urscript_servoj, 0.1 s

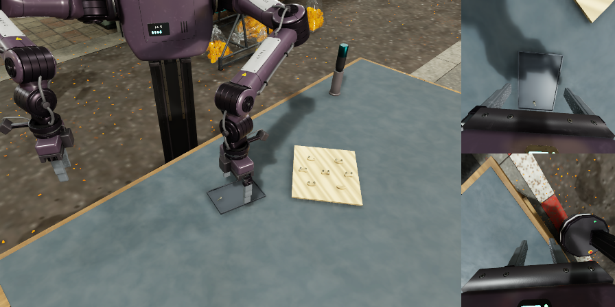R joints 116 54 -124 94 -75 14 38, 505 -332 156, 0 0 -100, -100 0 0, 44. L joints 89 19 -109 72 -71 4 68, 550 108 39, 0 0 -100, 97 25 0, 110. Torso joints 691. Base. Camera 1271 -79 772, -75 18 -64, 24 97 -1
servoj([2.0178, 0.9393, -2.1697, 1.6456, -1.3159, 0.2384, 0.6611]) # right
rq_move(153) # right
servoj([1.5453, 0.3366, -1.9083, 1.2603, -1.2315, 0.0746, 1.1916]) # left
rq_move(1) # left
set_torso([0.691])
set_base([0.000, 0.000, 0.0000])

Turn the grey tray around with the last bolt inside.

servoj([2.0147, 0.9390, -2.1718, 1.6455, -1.3115, 0.2369, 0.6617]) # right
servoj([1.5206, 0.3276, -1.9161, 1.2388, -1.2109, 0.0625, 1.1805]) # left
set_torso([0.692])
set_base([0.000, 0.000, -0.0003])
